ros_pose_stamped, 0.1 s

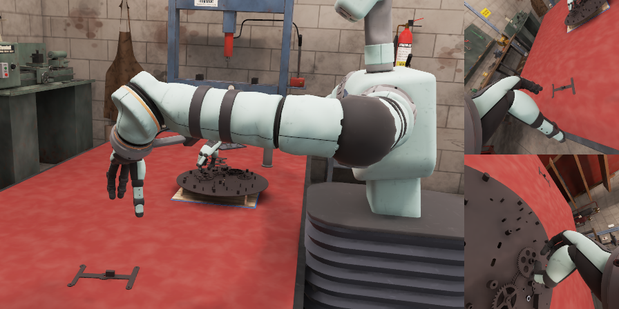R 529 -310 68, 15 -10 -98, 48 88 -1, 8, tips 15 25 90, 15 54 92, 5 36 62. L 490 443 232, 0 1 -100, -70 71 0, 81, tips 13 10 103, 19 -87 105, 6 -89 106. Base. Camera 209 1106 501, 16 -96 -25, -98 -17 5
right_pose: {position: {x: 0.5290, y: -0.3097, z: 0.0681}, orientation: {x: 0.245, y: 0.965, z: -0.028, w: 0.087}}
right_gripper: {position: 0.0082}
right_thumb: {thumb_x: 0.0146, thumb_y: 0.0246, thumb_z: 0.0901}
right_index: {index_x: 0.0147, index_y: 0.0543, index_z: 0.0917}
right_middle: {middle_x: 0.0053, middle_y: 0.0364, middle_z: 0.0619}
left_pose: {position: {x: 0.4901, y: 0.4426, z: 0.2317}, orientation: {x: -0.380, y: 0.925, z: 0.002, w: 0.002}}
left_gripper: {position: 0.0806}
left_thumb: {thumb_x: 0.0127, thumb_y: 0.0103, thumb_z: 0.1033}
left_index: {index_x: 0.0193, index_y: -0.0869, index_z: 0.1051}
left_middle: {middle_x: 0.0056, middle_y: -0.0891, middle_z: 0.1056}
base: {forward: 0.0000, left: 0.0000, turn_left: 0.000}

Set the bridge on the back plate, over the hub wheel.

right_pose: {position: {x: 0.5290, y: -0.3096, z: 0.0714}, orientation: {x: 0.245, y: 0.965, z: -0.028, w: 0.087}}
right_gripper: {position: 0.0084}
right_thumb: {thumb_x: 0.0147, thumb_y: 0.0249, thumb_z: 0.0902}
right_index: {index_x: 0.0147, index_y: 0.0541, index_z: 0.0917}
right_middle: {middle_x: 0.0053, middle_y: 0.0365, middle_z: 0.0621}
left_pose: {position: {x: 0.4925, y: 0.4399, z: 0.2285}, orientation: {x: -0.385, y: 0.923, z: 0.002, w: 0.002}}
left_gripper: {position: 0.0803}
left_thumb: {thumb_x: 0.0127, thumb_y: 0.0063, thumb_z: 0.1038}
left_index: {index_x: 0.0203, index_y: -0.0829, index_z: 0.1051}
left_middle: {middle_x: 0.0056, middle_y: -0.0851, middle_z: 0.1046}
base: {forward: 0.0000, left: 0.0001, turn_left: 0.000}
